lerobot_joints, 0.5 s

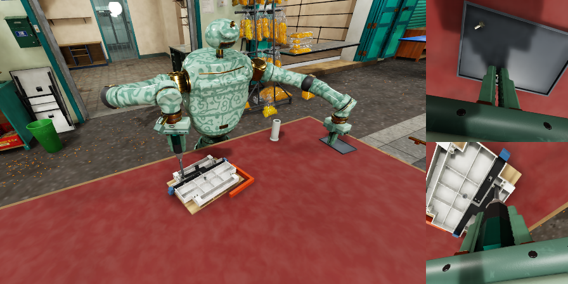R joints 116 70 -90 113 140 -122 -65, 470 -348 181, -1 1 -100, -49 -87 0, 33. L joints 75 59 -63 82 110 -108 -37, 556 425 15, 0 0 -100, 100 -2 0, 6. Torso joints 201. Base. Camera 1079 -452 598, -77 32 -55, 41 91 -5
{"right_j1.pos": 116.2, "right_j2.pos": 69.6, "right_j3.pos": -90.1, "right_j4.pos": 112.6, "right_j5.pos": 140.1, "right_j6.pos": -121.8, "right_j7.pos": -64.8, "right_grip.pos": 30, "left_j1.pos": 74.7, "left_j2.pos": 59.0, "left_j3.pos": -62.8, "left_j4.pos": 82.4, "left_j5.pos": 109.8, "left_j6.pos": -108.3, "left_j7.pos": -37.1, "left_grip.pos": 6, "t1.pos": 200.6, "forward.pos": 0.0, "left.pos": 0.0, "turn_left.pos": 0.0}

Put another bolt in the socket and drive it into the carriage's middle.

{"right_j1.pos": 117.7, "right_j2.pos": 69.7, "right_j3.pos": -92.1, "right_j4.pos": 112.3, "right_j5.pos": 139.8, "right_j6.pos": -120.7, "right_j7.pos": -66.0, "right_grip.pos": 0, "left_j1.pos": 74.5, "left_j2.pos": 58.9, "left_j3.pos": -62.9, "left_j4.pos": 82.2, "left_j5.pos": 109.8, "left_j6.pos": -108.3, "left_j7.pos": -37.1, "left_grip.pos": 3, "t1.pos": 201.0, "forward.pos": -0.1, "left.pos": 0.0, "turn_left.pos": 0.0}
